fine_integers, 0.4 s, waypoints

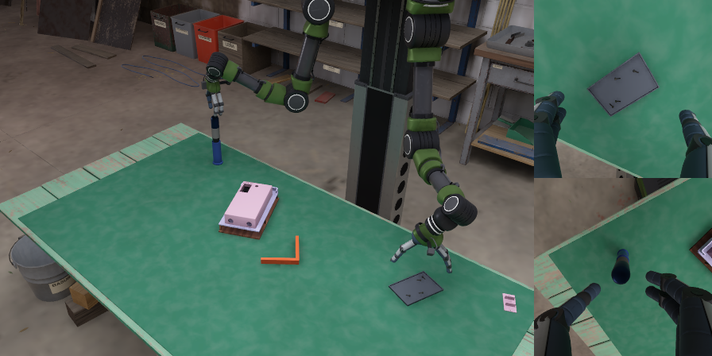R 320 -570 269, 0 0 -100, 34 94 0, 62, tips 0 -40 146, 12 39 147, -12 39 147. L 427 493 111, 0 -1 -100, 50 -87 1, 126, tips 0 85 140, 12 -83 141, -12 -84 141. Base. Camera 1633 964 1231, -61 -57 -55, -68 73 -1
32022,-57034,26918,-5387,-30924,67,6161,0,-3990,14554,1151,3908,14660,-1151,3855,14699,42697,49342,11057,30238,8110,-12,12610,0,8490,13967,1152,-8349,14115,-1152,-8355,14113,0,0,0

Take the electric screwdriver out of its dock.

32139,-57507,15838,-5441,-31199,-197,6139,0,-3977,14579,1152,3858,14701,-1151,3877,14704,42700,49363,11046,30246,8111,-18,12610,0,8495,13962,1151,-8381,14099,-1152,-8386,14097,6,-13,-1
